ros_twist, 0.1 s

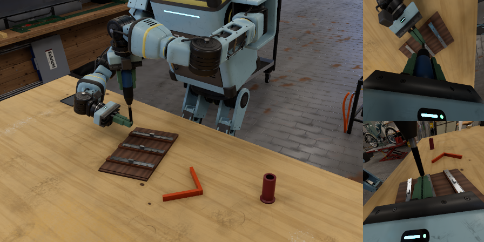R 428 -33 112, -25 94 -23, 97 26 0, 2. L 424 -23 270, 0 -1 -100, -82 57 0, 35. Base. Camera 1262 930 836, -66 -56 -50, -63 78 -3

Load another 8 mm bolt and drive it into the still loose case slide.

right_twist: {linear: {x: -0.003, y: 0.010, z: -0.001}, angular: {x: 0.00, y: 0.00, z: 0.00}}
right_gripper: {position: 0.000}
left_twist: {linear: {x: 0.000, y: 0.000, z: 0.000}, angular: {x: 0.00, y: 0.00, z: 0.00}}
left_gripper: {position: 0.000}
cmd_vel: {linear: {x: 0.000, y: 0.000}, angular: {z: 0.00}}
